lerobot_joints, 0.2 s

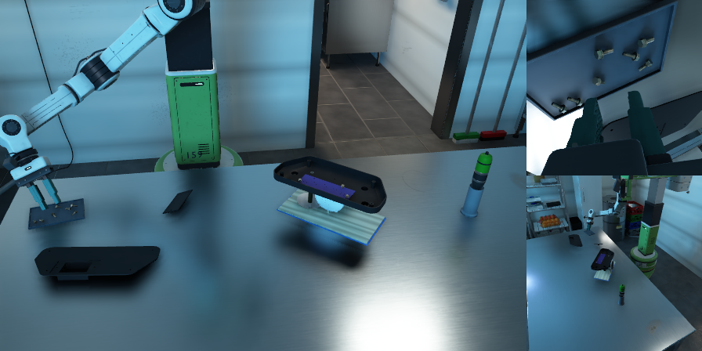R joints 113 50 -87 63 -90 76 -64, 600 -406 49, 46 39 -80, -23 92 32, 28. Torso joints 490. Base. Camera 1738 37 844, -83 11 -55, 13 99 0
{"j1.pos": 112.7, "j2.pos": 49.8, "j3.pos": -86.6, "j4.pos": 63.3, "j5.pos": -89.5, "j6.pos": 75.8, "j7.pos": -63.8, "grip.pos": 30, "t1.pos": 490.4, "forward.pos": 0.0, "left.pos": 0.0, "turn_left.pos": 0.0}

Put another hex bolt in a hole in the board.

{"j1.pos": 112.2, "j2.pos": 47.7, "j3.pos": -83.7, "j4.pos": 57.7, "j5.pos": -83.6, "j6.pos": 78.6, "j7.pos": -82.9, "grip.pos": 30, "t1.pos": 490.4, "forward.pos": 0.0, "left.pos": 0.0, "turn_left.pos": 0.0}
